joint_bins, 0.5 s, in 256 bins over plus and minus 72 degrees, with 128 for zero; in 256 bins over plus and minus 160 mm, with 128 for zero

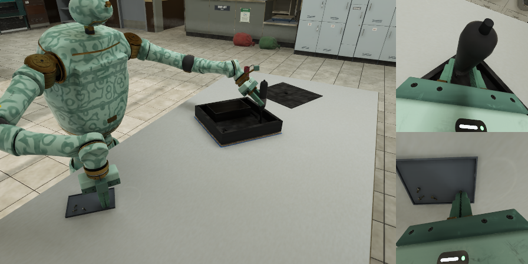R joints 69 63 -66 95 107 -102 93, 510 -392 775, 1 0 -100, 54 84 1, 2. L joints 73 42 -50 72 59 -63 44, 763 369 890, 76 3 -64, 4 -100 0, 35. Torso joints 221. Base. Camera 1088 -805 1407, -43 75 -50, 87 50 0

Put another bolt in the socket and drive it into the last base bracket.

128 128 128 128 128 128 129 0 128 128 128 128 128 128 128 60 128 128 128 128
